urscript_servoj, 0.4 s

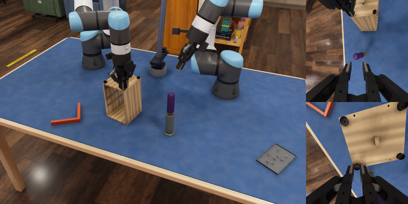R joints 33 18 86 105 90 147, 501 29 225, 0 0 -100, -91 41 0, 15. L joints -11 -29 122 108 67 75, 437 259 331, 31 -35 -89, -93 6 -35, 28. Camera 1363 506 845, -75 -30 -59, -37 93 0
servoj([0.5791, 0.3225, 1.5084, 1.8337, 1.5666, 2.5699]) # right
rq_move(210) # right
servoj([-0.1901, -0.5100, 2.1223, 1.8788, 1.1653, 1.3129]) # left
rq_move(173) # left

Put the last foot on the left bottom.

servoj([0.5778, 0.3226, 1.5210, 1.8463, 1.5666, 2.5686]) # right
rq_move(254) # right
